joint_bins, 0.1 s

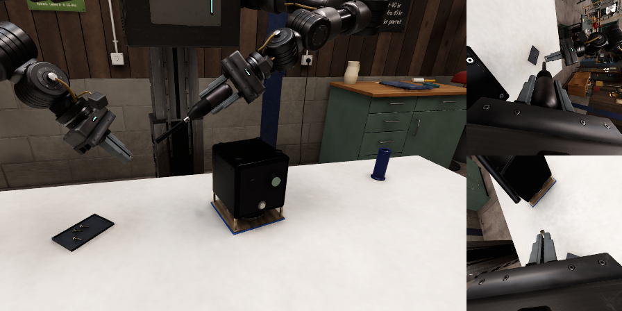R joints 58 62 -87 117 -44 0 -105, 391 -232 192, 2 61 -79, 86 -42 -29, 3. L joints 77 31 -99 114 -26 1 -49, 421 -33 311, -9 -82 -56, -51 -44 74, 35. Torso joints 878. Base. Camera 1010 -241 447, -83 38 -40, 41 91 2

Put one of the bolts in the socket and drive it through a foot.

128 127 125 125 136 134 103 0 128 128 128 128 128 128 128 1 128 128 128 128
